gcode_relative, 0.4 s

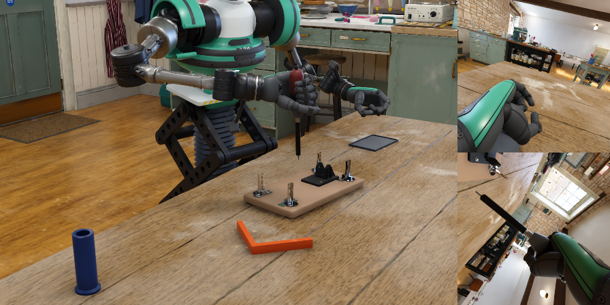R 699 -271 268, 97 21 -12, -21 98 0, 0, tips 35 63 103, 20 37 70, 5 35 69, -9 31 65, -22 29 63. L 493 214 119, 71 -45 -54, -65 -72 -25, 5, tips 17 -33 106, 18 -61 108, 6 -44 74, -10 -40 66, -22 -39 60. Base. Camera 1612 -1289 594, -73 60 -31, 64 77 -1

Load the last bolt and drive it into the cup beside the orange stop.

T1 G91 G1 X5.6 Y-46.9 Z-15.6 A-5.6 B-3.3 C-2.2 S0.0
T1 M100 (middle) 0.0 0.9 0.9
T2 G91 G1 X0.0 Y0.0 Z0.0 A0.0 B0.0 C0.0 S4.2
